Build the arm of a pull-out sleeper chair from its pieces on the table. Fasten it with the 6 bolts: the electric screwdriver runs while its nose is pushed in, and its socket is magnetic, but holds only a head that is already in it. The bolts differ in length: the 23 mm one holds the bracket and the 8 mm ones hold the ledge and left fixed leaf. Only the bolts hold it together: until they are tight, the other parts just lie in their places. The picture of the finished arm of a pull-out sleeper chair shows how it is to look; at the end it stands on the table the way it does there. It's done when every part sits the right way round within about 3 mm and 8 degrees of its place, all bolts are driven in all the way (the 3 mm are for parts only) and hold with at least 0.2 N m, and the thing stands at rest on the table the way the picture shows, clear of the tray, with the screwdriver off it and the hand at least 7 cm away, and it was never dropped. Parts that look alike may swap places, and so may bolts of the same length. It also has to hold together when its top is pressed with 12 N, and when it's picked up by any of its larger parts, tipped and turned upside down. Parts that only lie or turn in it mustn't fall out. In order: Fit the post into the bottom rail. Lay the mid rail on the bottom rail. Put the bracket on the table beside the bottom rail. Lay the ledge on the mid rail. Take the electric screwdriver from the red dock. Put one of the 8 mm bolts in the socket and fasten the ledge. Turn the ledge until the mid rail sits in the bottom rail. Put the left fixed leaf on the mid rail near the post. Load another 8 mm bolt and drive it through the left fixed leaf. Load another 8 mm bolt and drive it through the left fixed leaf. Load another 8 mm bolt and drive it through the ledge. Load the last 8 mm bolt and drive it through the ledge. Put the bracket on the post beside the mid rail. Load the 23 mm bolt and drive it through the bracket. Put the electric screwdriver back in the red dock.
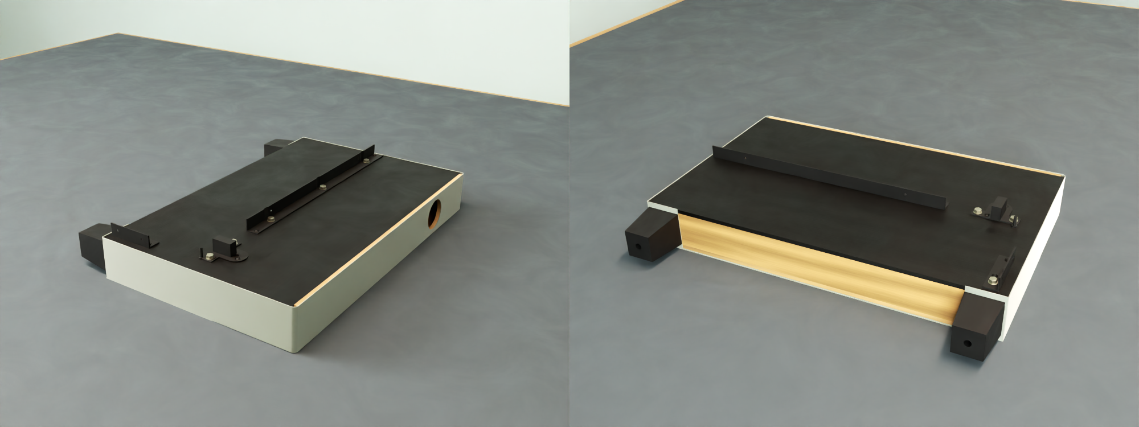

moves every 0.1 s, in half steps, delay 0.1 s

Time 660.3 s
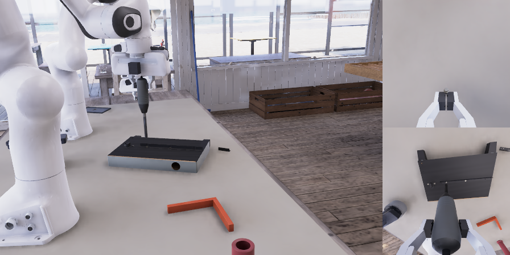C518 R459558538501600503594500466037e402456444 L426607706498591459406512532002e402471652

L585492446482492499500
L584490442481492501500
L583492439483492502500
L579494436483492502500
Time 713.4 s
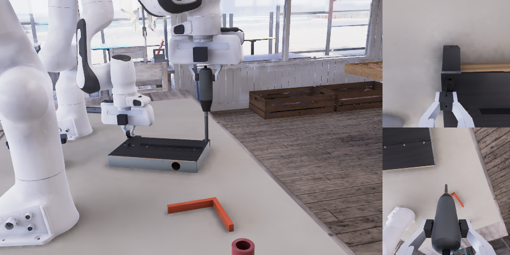C518 R510543483500600500594500466037e404455438 L439607561501600499596499474000e397461600

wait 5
L499500502
L499502502501498502500
L501506502
L500510500
L500508500
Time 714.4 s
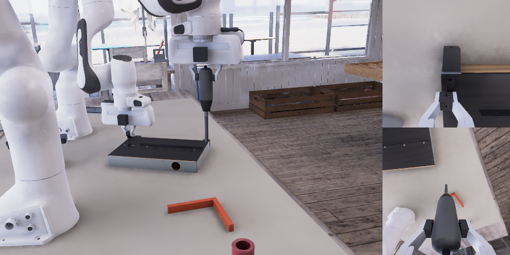C518 R510543483500600500594500466037e404455438 L439608562500600500597500475000e397461600

L501506498
L500504500
L500504500
L500504500
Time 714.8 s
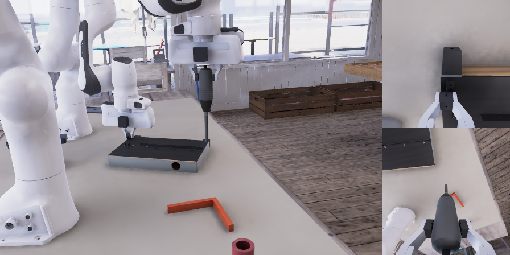C518 R510543483500600500594500466037e404455438 L439609562499600500597501475000e399462599

hold
L498502501
L498502501
L498502499
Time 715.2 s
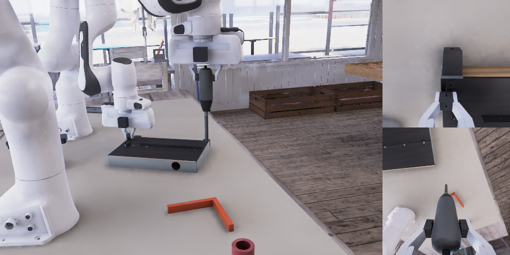C518 R510543483500600500594500466037e404455438 L439610562500600500597500475000e400462599

L499502498500500500500
L501502498
L502504499
hold
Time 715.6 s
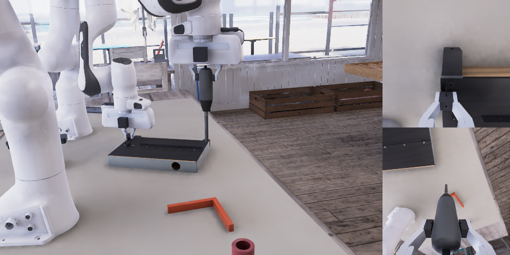C518 R510543483500600500594500466037e404455438 L439610562500600500597500475000e400462599

L502502501
L501502502
L501502504500498500500
L499504502500494500500
L498504501500490500500
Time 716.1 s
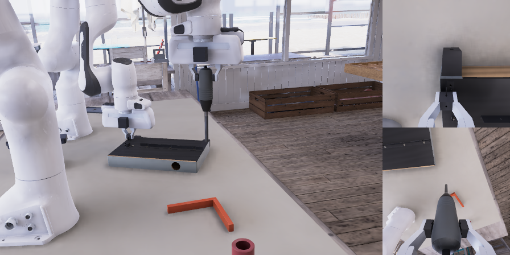C518 R510543483500600500594500466037e404455438 L439610562500600499597500475000e400462599

L498504499500492500500
L498504499500498500500
L498506499500510500500
L500506500500520500500
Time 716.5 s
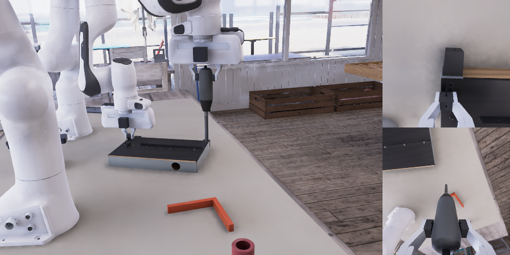C518 R510543483500600500594500466037e404455438 L439610562500600499598500478000e400462599

hold
hold
L498506499500496500500
L498506499500492500500
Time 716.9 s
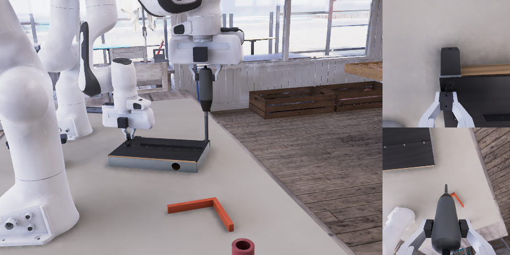C518 R510543483500600500594500466037e404455438 L439610562500600499596499471000e401463599

hold
L500506500501498502500
hold
L500508500500498500500
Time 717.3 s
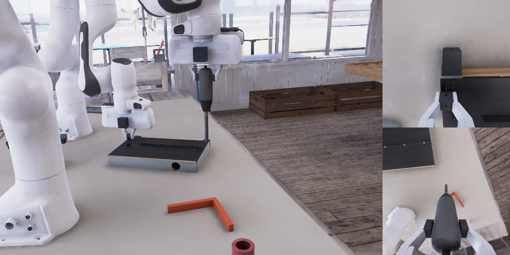C518 R510543483500600500594500466037e404455438 L439610562500600499597500474000e400462599

hold
hold
hold
hold
hold
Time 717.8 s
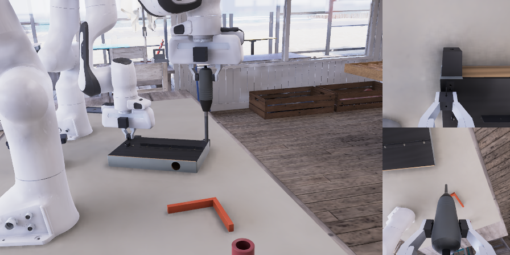C518 R510543483500600500594500466037e404455438 L439610562500600499597500474000e400462599

hold
hold
L500506500
L500504500499500502514
L500504500500500500508
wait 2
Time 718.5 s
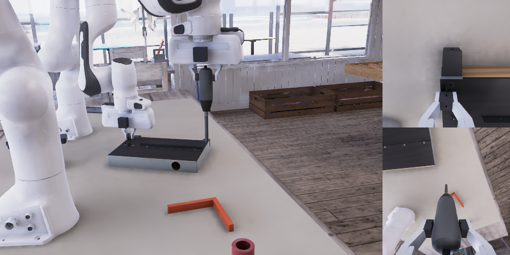C518 R510543483500600500594500466037e404455438 L439610562500600500597500474004e400462599

L500500500
L500500500500500500506
hold
hold
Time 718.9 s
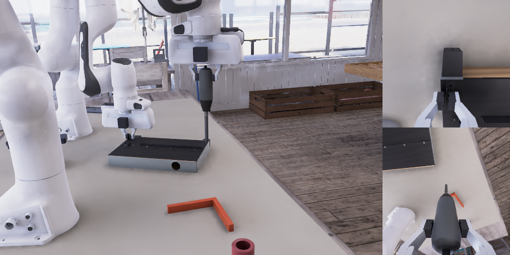C518 R510543483500600500594500466037e404455438 L439610562500600500597500474006e400462599

hold
hold
hold
hold
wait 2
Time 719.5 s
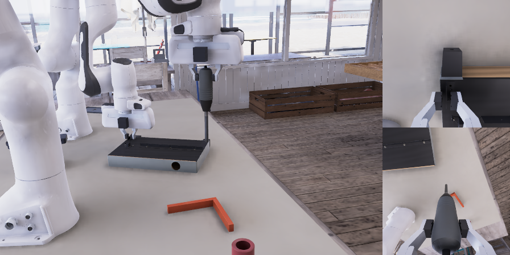C518 R510543483500600500594500466037e404455438 L439610562500600500597500475012e400463599

hold
hold
hold
hold
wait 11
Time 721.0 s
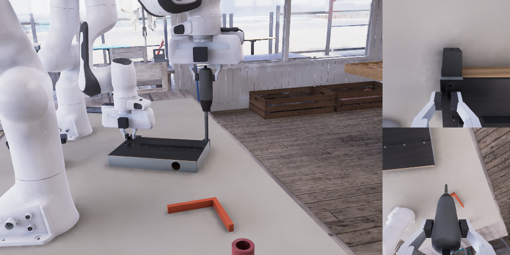C518 R510543483500600500594500466037e404455438 L439610562500600500597500475012e400463599

hold
hold
hold
hold
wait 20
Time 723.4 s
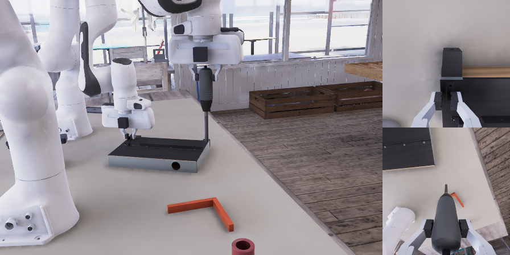C518 R510543483500600500594500466037e404455438 L439610562500600500597500475012e400463599

hold
hold
hold
hold
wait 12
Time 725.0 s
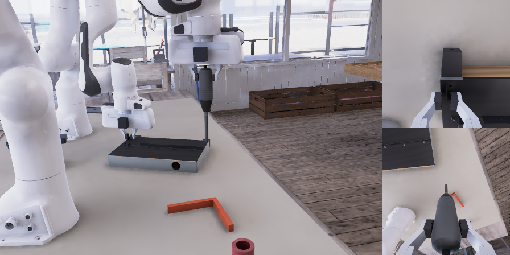C518 R510543483500600500594500466037e404455438 L439610562500600500597500475012e400463599

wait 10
L500498500
hold
L500494500
L500492500
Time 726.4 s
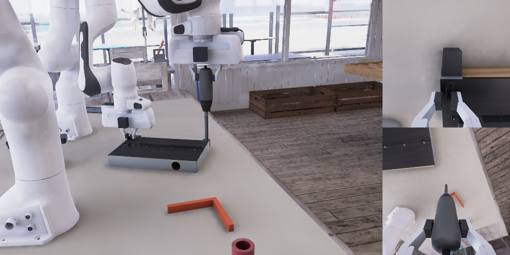C518 R510543483500600500594500466037e404455438 L439610562500600500597500474012e400462599

L500482500
L500472500
L501464498
L500464500
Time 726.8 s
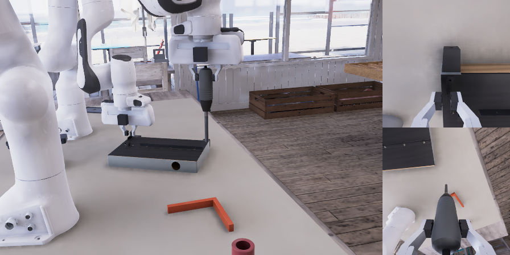C518 R510543483500600500594500466037e404455438 L439606562500600500597500475012e395460601

L500470500
L500478500
L500488500
hold
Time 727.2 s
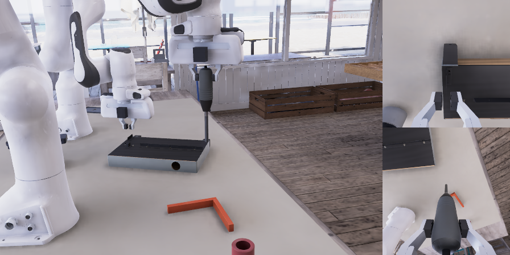C518 R510543483500600500594500466037e404455438 L439600562500600500597500474012e386458602

hold
hold
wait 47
L504500509500492500500
L509502521500482500500
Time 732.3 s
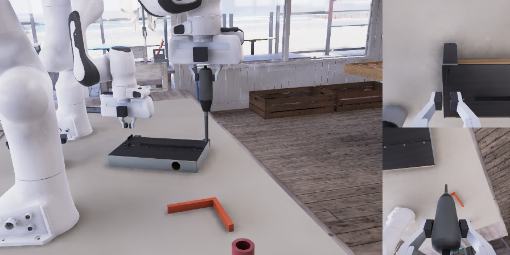C518 R510543483500600500594500466037e404455438 L439599562500600500597500475012e386458602

L518502540500466500500
L526504559500452500500
L529504570500442500500
L530504574499436502500
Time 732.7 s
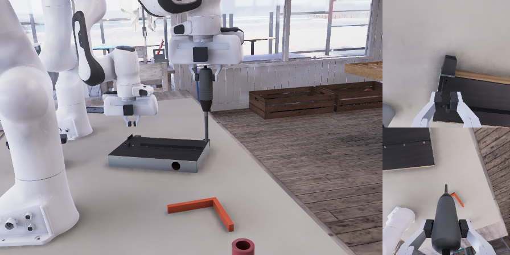C518 R510543483500600500594500466037e404455438 L443600569500600500600500497012e386457604

L532504575498436501500
L531504577500436500500
L529504578500436500500
L527504578500436500500
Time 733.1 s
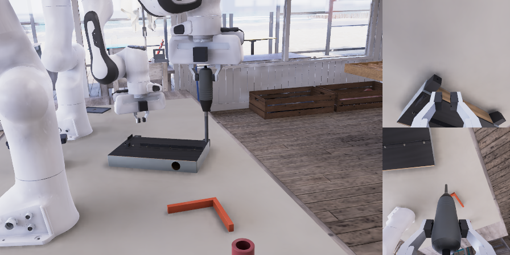C518 R510543483500600500594500466037e404455438 L448601583500600498593501538012e389458607

L521504576500438500500
L517504577500438500500
L514502578500436500500
L510504577500436500500
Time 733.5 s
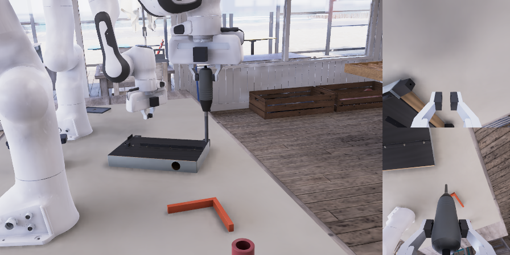C518 R510543483500600500594500466037e404455438 L454602602500600498560502580012e391458611

L506504578500436500500
L503506582499438502500
L499504582501438502500
L495504581502436501500
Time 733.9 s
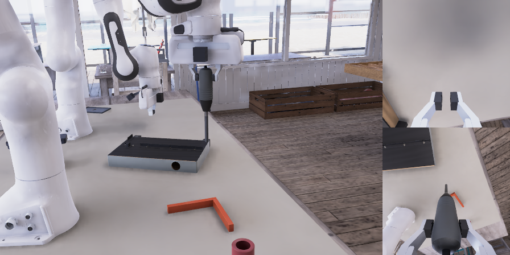C518 R510543483500600500594500466037e404455438 L456603618500600497517503599012e393458615

L491504580500436500500
L486504583500436500500
L482504582500438500500
L479504577500438500500
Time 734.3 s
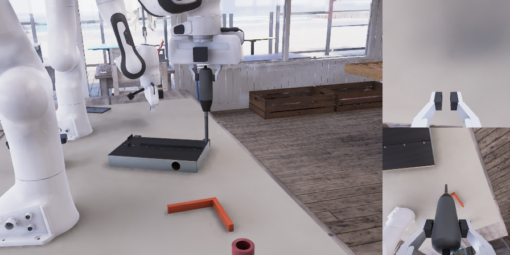C518 R510543483500600500594500466037e404455438 L454604636501600498470503595012e394459620

L474504574499438502500
L472504575501436502500
L468504574502436501500
L464504573500436500500
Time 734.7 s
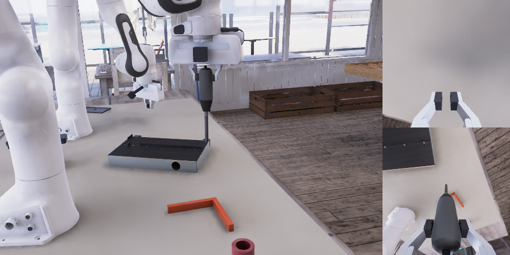C518 R510543483500600500594500466037e404455438 L449604650501600497434503575012e394459624

L457504569500438500500
L453504568499438502500
L451504568499436502500
L449504567499436502503
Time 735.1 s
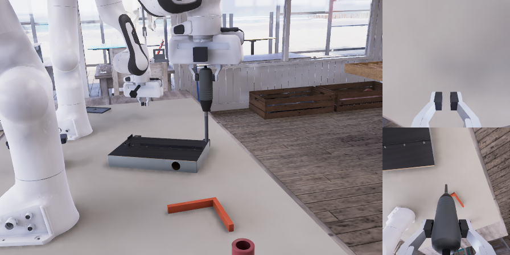C518 R510543483500600500594500466037e404455438 L441605665502600498407503537012e394460628

L444504564501438502500
L443504559502438501500
L439504556500436500496
L436504553499436502500
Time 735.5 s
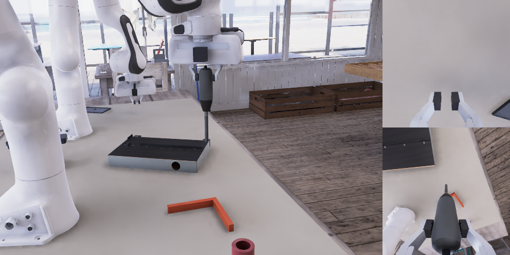C518 R510543483500600500594500466037e404455438 L428606681502600499401502484015e393460632

L433504550499436502500
L434504546502438501500
L430504543502438501500
L427506540499438502500
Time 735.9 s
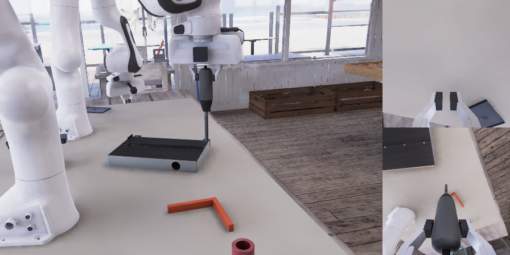C518 R510543483500600500594500466037e404455438 L414606691502600499420501441011e392461636

L422506535499436502500
L419504530499436502500
L418504528499436502500
L416506527499438502500
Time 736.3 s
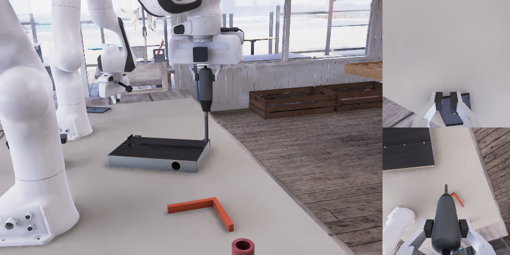C518 R510543483500600500594500466037e404455438 L398607699502600500456500410011e391462640

L417506525501438502500
L417504525501436502500
L417504523499436502500
L419504524500438500500
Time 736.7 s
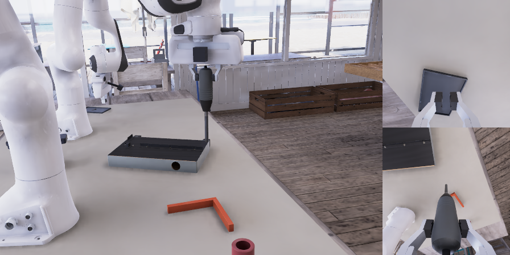C518 R510543483500600500594500466037e404455438 L380608705501600500502500400011e390464645

L433512517500450500500
L453518512499466502500
L476520506499482502500
L491516502
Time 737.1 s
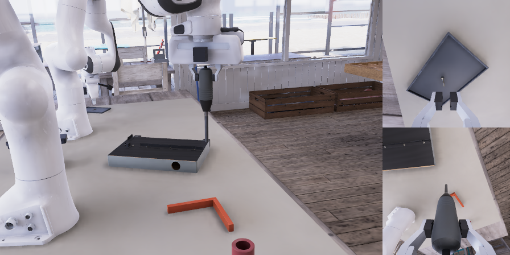C518 R510543483500600500594500466037e404455438 L366611708501600500538499408011e391467651

L498510499
hold
hold
hold
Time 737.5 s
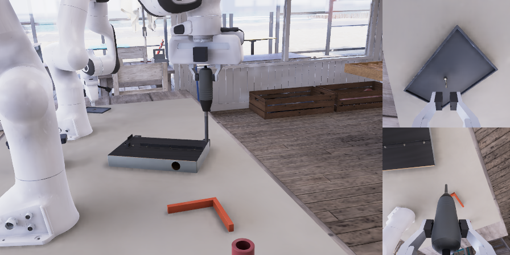C518 R510543483500600500594500466037e404455438 L365613709500600500541500409011e392469654

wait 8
L500502500
L500504500
L500508500
L500510500
L500512500
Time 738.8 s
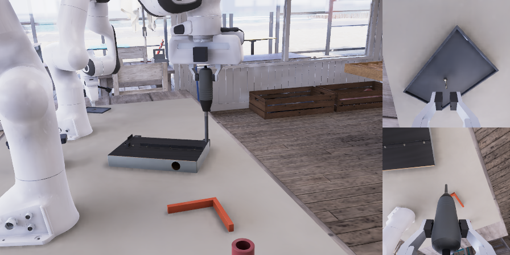C518 R510543483500600500594500466037e404455438 L365614709500600500541500409011e392469655

L500512500
L500510500
L500510500
L500510500
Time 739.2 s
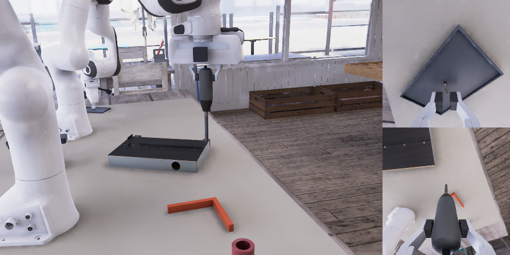C518 R510543483500600500594500466037e404455438 L365616709500600500541500409011e393471657

L498508499
L500506500
L500506500
hold
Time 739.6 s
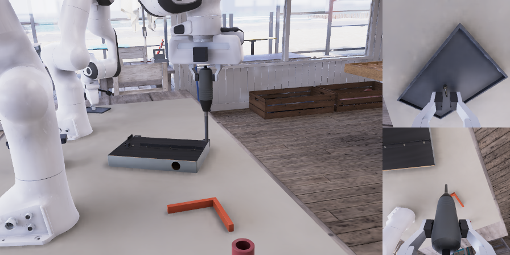C518 R510543483500600500594500466037e404455438 L365618709500600500540500409011e393472659

L500504500
L500504500
hold
hold
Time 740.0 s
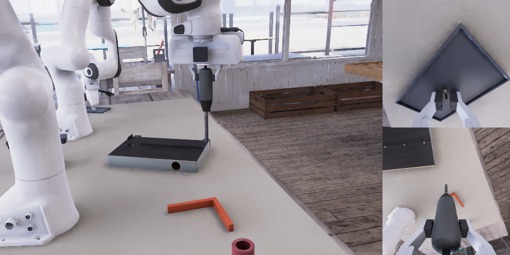C518 R510543483500600500594500466037e404455438 L365619709500600500541500409011e393473660

L502502501
hold
hold
hold
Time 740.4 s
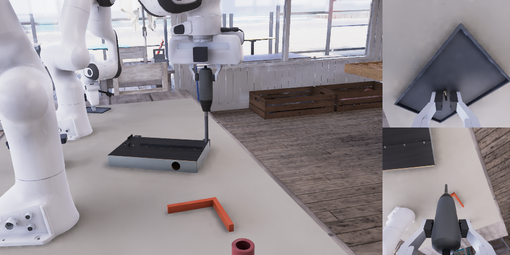C518 R510543483500600500594500466037e404455438 L365619709500600500541500409011e393473660

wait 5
L500500500500500500497
L500500500500500500506
hold
hold
hold
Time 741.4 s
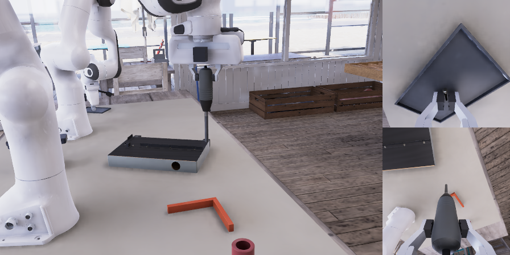C518 R510543483500600500594500466037e404455438 L365619709500600500541500409006e393473660

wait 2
L500500500500500500503
L500500500500500500503
L500500500500500500497
hold
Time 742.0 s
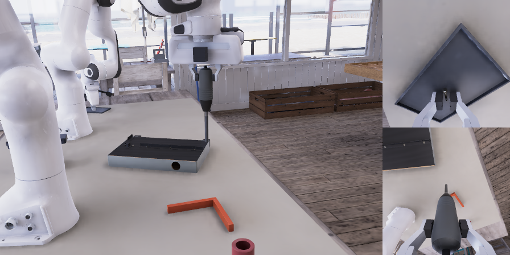C518 R510543483500600500594500466037e404455438 L365619709500600500541500409010e393473660

hold
hold
hold
hold
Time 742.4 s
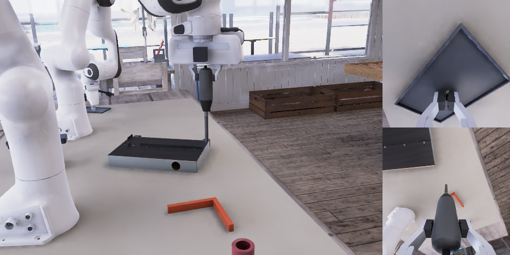C518 R510543483500600500594500466037e404455438 L365619709500600500541500409004e393473660

hold
L501500502
L503500503
L506500502
L504500501
hold
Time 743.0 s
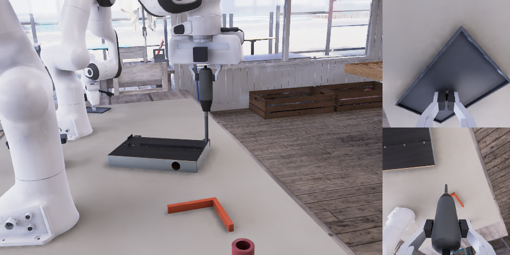C518 R510543483500600500594500466037e404455438 L366619709500600500541500409004e394473660

L500500500500500500497
hold
hold
hold
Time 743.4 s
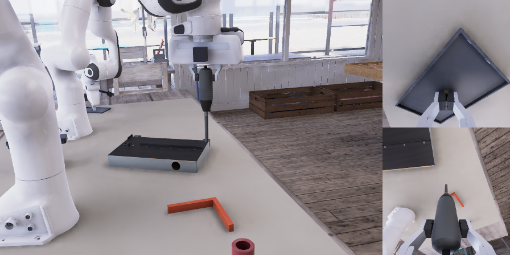C518 R510543483500600500594500466037e404455438 L366619709500600500540500409002e394473660

hold
hold
L500500500500500500506
hold
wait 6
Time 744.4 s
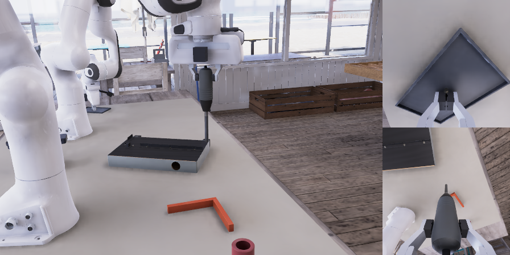C518 R510543483500600500594500466037e404455438 L366619709500600500540500409002e394473660

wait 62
L500494500
L500484500
L504470501
L509462498498504499500
L538466491489514493500
